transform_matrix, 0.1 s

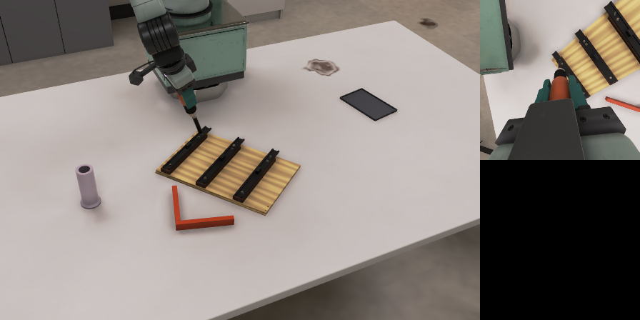R 312 -142 176, -24 33 -91, 97 17 -20, 35. Camera 1382 -508 884, -70 34 -63, 42 91 2
matrix: -0.087 0.966 -0.243 0.312 0.931 0.165 0.327 -0.142 0.356 -0.198 -0.913 0.176; gripper: 0.035

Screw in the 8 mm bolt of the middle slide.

matrix: -0.086 0.966 -0.243 0.312 0.930 0.166 0.327 -0.141 0.357 -0.198 -0.913 0.177; gripper: 0.000
